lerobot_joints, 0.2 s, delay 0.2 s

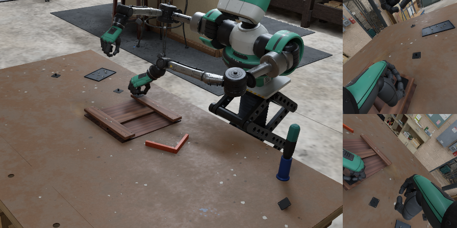R joints 113 81 -84 98 92 -66 2, 571 -400 933, 0 0 -100, 97 26 0, 0, tips 18 36 106, 19 58 108, 6 43 74, -10 40 66, -21 39 59. L joints 90 -1 -83 74 56 -54 43, 545 -234 793, -7 -18 -98, -77 64 -7, 0, tips 18 -35 106, 19 -54 108, 6 -44 66, -10 -42 59, -21 -41 54. Torso joints 139. Base. Camera 1707 1296 1714, -59 -66 -47, -76 65 5
{"right_j1.pos": 112.6, "right_j2.pos": 81.2, "right_j3.pos": -84.1, "right_j4.pos": 97.6, "right_j5.pos": 91.6, "right_j6.pos": -65.8, "right_j7.pos": 1.8, "right_grip.pos": 0, "right_thumb_x.pos": 17.5, "right_thumb_y.pos": 36.5, "right_thumb_z.pos": 106.3, "right_index_x.pos": 18.6, "right_index_y.pos": 57.9, "right_index_z.pos": 107.6, "right_middle_x.pos": 5.9, "right_middle_y.pos": 43.5, "right_middle_z.pos": 74.3, "right_ring_x.pos": -9.7, "right_ring_y.pos": 40.2, "right_ring_z.pos": 65.7, "right_little_x.pos": -21.1, "right_little_y.pos": 39.0, "right_little_z.pos": 59.3, "left_j1.pos": 90.4, "left_j2.pos": -1.2, "left_j3.pos": -83.4, "left_j4.pos": 73.8, "left_j5.pos": 56.1, "left_j6.pos": -54.0, "left_j7.pos": 42.5, "left_grip.pos": 0, "left_thumb_x.pos": 18.1, "left_thumb_y.pos": -35.4, "left_thumb_z.pos": 106.2, "left_index_x.pos": 19.2, "left_index_y.pos": -53.9, "left_index_z.pos": 108.1, "left_middle_x.pos": 6.3, "left_middle_y.pos": -44.3, "left_middle_z.pos": 66.3, "left_ring_x.pos": -10.3, "left_ring_y.pos": -41.6, "left_ring_z.pos": 59.1, "left_little_x.pos": -21.5, "left_little_y.pos": -40.9, "left_little_z.pos": 53.7, "t1.pos": 139.2, "forward.pos": 0.0, "left.pos": 0.0, "turn_left.pos": 0.0}

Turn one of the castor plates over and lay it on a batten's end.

{"right_j1.pos": 112.6, "right_j2.pos": 81.2, "right_j3.pos": -84.1, "right_j4.pos": 97.6, "right_j5.pos": 91.6, "right_j6.pos": -65.8, "right_j7.pos": 1.8, "right_grip.pos": 0, "right_thumb_x.pos": 17.6, "right_thumb_y.pos": 36.5, "right_thumb_z.pos": 106.3, "right_index_x.pos": 18.1, "right_index_y.pos": 56.9, "right_index_z.pos": 107.4, "right_middle_x.pos": 5.8, "right_middle_y.pos": 43.7, "right_middle_z.pos": 74.5, "right_ring_x.pos": -9.8, "right_ring_y.pos": 40.2, "right_ring_z.pos": 65.7, "right_little_x.pos": -21.0, "right_little_y.pos": 39.2, "right_little_z.pos": 59.0, "left_j1.pos": 90.3, "left_j2.pos": -1.5, "left_j3.pos": -83.4, "left_j4.pos": 73.5, "left_j5.pos": 56.0, "left_j6.pos": -54.1, "left_j7.pos": 42.6, "left_grip.pos": 0, "left_thumb_x.pos": 18.0, "left_thumb_y.pos": -37.6, "left_thumb_z.pos": 105.1, "left_index_x.pos": 19.8, "left_index_y.pos": -50.5, "left_index_z.pos": 106.3, "left_middle_x.pos": 6.3, "left_middle_y.pos": -43.9, "left_middle_z.pos": 66.3, "left_ring_x.pos": -10.4, "left_ring_y.pos": -41.8, "left_ring_z.pos": 58.9, "left_little_x.pos": -20.8, "left_little_y.pos": -40.1, "left_little_z.pos": 54.4, "t1.pos": 139.1, "forward.pos": 0.0, "left.pos": 0.0, "turn_left.pos": 0.0}
